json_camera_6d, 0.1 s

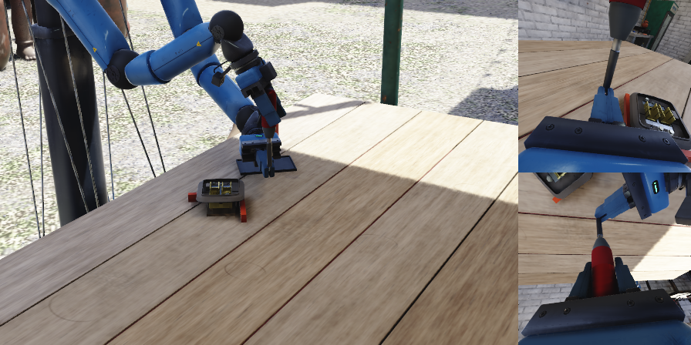R 38 -126 1621, 49 84 22, 27 -39 88, 38. L 22 -6 1689, 20 57 -79, -98 10 -18, 3. Base. Camera 740, -2 -92 -39
{"right": {"position": [0.038, -0.126, 1.621], "rotation": [-0.829, 0.370, 0.419, 0.273, -0.386, 0.881], "gripper": 0.038}, "left": {"position": [0.022, -0.006, 1.689], "rotation": [0.026, -0.813, -0.582, -0.979, 0.097, -0.180], "gripper": 0.003}, "base": [0.000, 0.000, 0.000]}

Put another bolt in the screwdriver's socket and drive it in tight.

{"right": {"position": [0.037, -0.126, 1.619], "rotation": [-0.781, 0.318, 0.537, 0.420, -0.368, 0.830], "gripper": 0.028}, "left": {"position": [0.021, -0.006, 1.690], "rotation": [0.026, -0.813, -0.582, -0.979, 0.098, -0.180], "gripper": 0.000}, "base": [0.000, 0.000, 0.000]}
